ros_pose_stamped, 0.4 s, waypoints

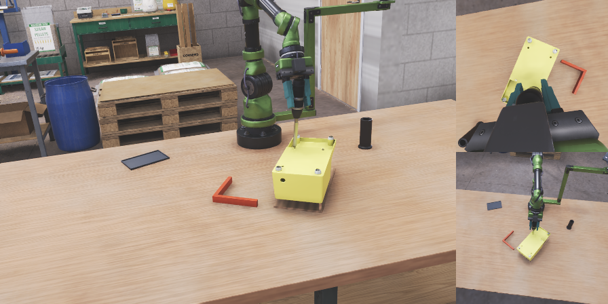R 397 11 254, 42 -3 -91, 2 -100 4, 37. Camera 1510 -410 604, -91 17 -38, 21 97 -7
pose: {position: {x: 0.3972, y: 0.0106, z: 0.2544}, orientation: {x: 0.976, y: 0.013, z: 0.216, w: 0.019}}
gripper: {position: 0.0375}

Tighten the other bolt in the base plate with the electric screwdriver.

pose: {position: {x: 0.3973, y: 0.0106, z: 0.2522}, orientation: {x: 0.976, y: 0.013, z: 0.216, w: 0.018}}
gripper: {position: 0.0003}
